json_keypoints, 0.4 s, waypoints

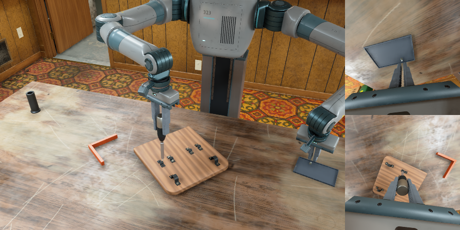R 687 -71 202, -1 0 -100, -38 -92 1, 31. L 466 472 34, -39 13 -91, -32 -95 0, 7. Base. Camera 1486 259 857, -77 -28 -57, -33 94 -1
{"right": {"points": [687.7, -70.6, 322.3, 696.5, -47.2, 202.2, 676.8, -94.7, 202.5]}, "left": {"points": [512.6, 456.2, 143.7, 461.3, 458.7, 34.4, 470.1, 484.7, 34.3]}, "base": [0.0, 0.0, 0.000]}

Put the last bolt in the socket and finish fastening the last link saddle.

{"right": {"points": [689.2, -69.4, 303.3, 696.2, -50.5, 183.2, 680.1, -89.3, 183.5]}, "left": {"points": [514.1, 456.1, 132.1, 462.5, 458.0, 22.8, 471.8, 485.2, 22.7]}}
